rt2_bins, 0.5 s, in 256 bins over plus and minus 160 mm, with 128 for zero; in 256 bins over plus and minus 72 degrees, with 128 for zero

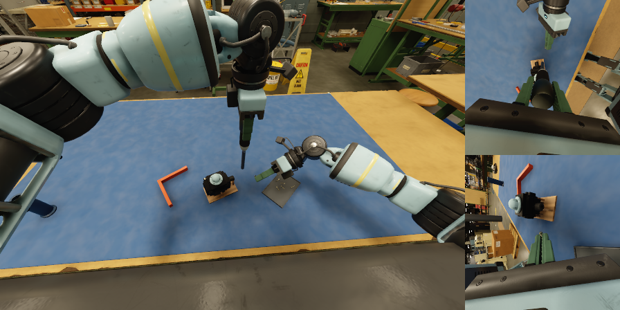R 467 -123 854, -11 80 -59, 53 -45 -72, 2. L 476 -60 1080, 0 0 -100, -100 0 0, 35. Base. Head -4 50. Camera 175 -6 1342, 64 -5 -77, -7 -100 0

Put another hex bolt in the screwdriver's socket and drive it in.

0 134 142 141 158 76 148 255 128 128 128 128 128 128 255 128 128 128 128 128
